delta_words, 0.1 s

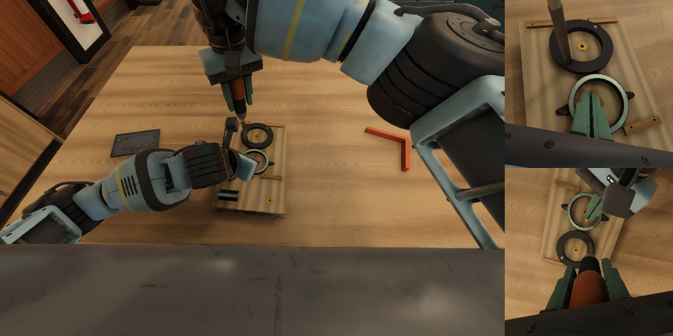R -31 283 356, 10 100 -2, -92 8 -39, 36. L -12 425 285, 34 75 57, 86 -1 -51, 2. Base. Camera 474, 0 86 52, 100 0 0

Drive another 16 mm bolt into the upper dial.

R left 1 down 1 ccw 12 tipleft 1 close 9 L left 4 down 15 away 1 tipnear 2 tipleft 1 close 2 B500500500
